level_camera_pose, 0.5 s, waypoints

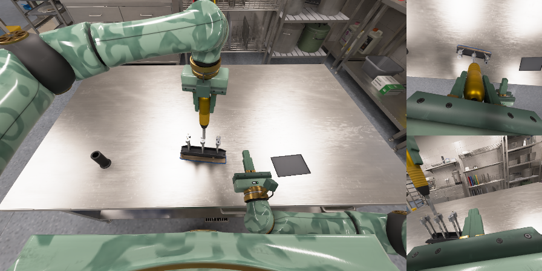R 146 487 262, -5 0 100, 100 0 5, 0. L 4 343 342, -1 100 0, 99 1 -13, 33. Base. Head 0 55. Camera 1432, 0 82 57, 100 0 0
R537622316495500600600500505000 L501586336499600500599501487033 B500500500 E500500

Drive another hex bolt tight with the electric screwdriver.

R537622315 L513583337500600501595501469024
